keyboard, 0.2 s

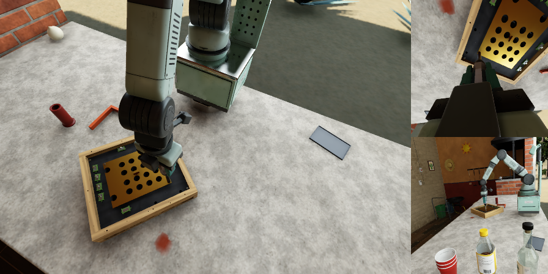R -81 473 206, 0 100 0, -88 0 47, 29. Camera 644, 5 84 54, 100 -6 0

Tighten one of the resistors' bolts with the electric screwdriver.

> x29
